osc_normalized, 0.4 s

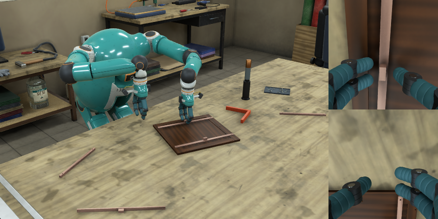R 540 -229 122, 0 0 -100, -95 32 0, 29, tips 0 -23 146, 12 22 146, -12 22 147. L 590 12 31, -8 5 -100, 92 -37 -10, 24, tips 0 21 145, 12 -20 147, -12 -20 147. Base. Camera 1701 -1177 813, -67 62 -41, 69 73 -1

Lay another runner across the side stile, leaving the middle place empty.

[0.000, 0.000, 0.000, 0.000, 0.000, 0.000, 0.54, 0.000, 0.000, 0.000, 0.000, 0.000, 0.000, 0.000, 0.000, 0.000, 0.000, 0.002, 0.220, -0.066, -0.120, -0.001, 0.53, 0.000, 0.006, 0.000, 0.000, -0.006, 0.000, 0.000, -0.007, -0.009, 0.000, 0.000, 0.000]
